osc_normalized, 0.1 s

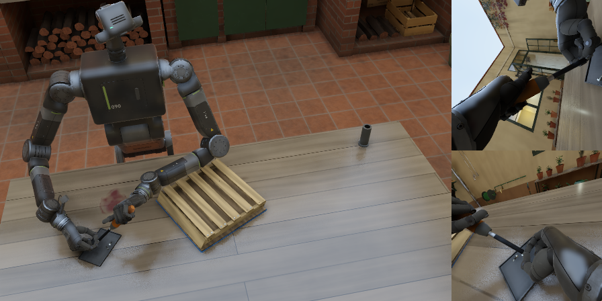R 441 -176 28, 1 82 -58, 100 -2 0, 0, tips 18 41 106, 19 53 108, 7 45 63, -10 43 56, -22 42 51. L 496 -66 136, 93 -11 -36, -16 76 -63, 0, tips 66 -96 79, 22 -30 71, 6 -28 60, -11 -27 53, -28 -39 68. Base. Camera 1530 158 1415, -72 11 -68, 18 98 -4

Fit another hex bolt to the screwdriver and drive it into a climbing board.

[0.000, 0.000, 0.000, 0.000, 0.000, 0.000, 1.00, 0.000, 0.000, 0.000, 0.000, 0.000, 0.000, 0.000, 0.000, 0.000, 0.000, 0.000, 0.000, 0.000, 0.000, 0.000, 0.002, -0.003, -0.003, -0.005, -0.009, -0.010, 1.00, 0.000, 0.000, 0.000, 0.000, 0.000, 0.000, 0.000, 0.000, 0.000, 0.000, 0.000, 0.000, 0.000, 0.000, 0.000, 0.000, 0.000, 0.000]
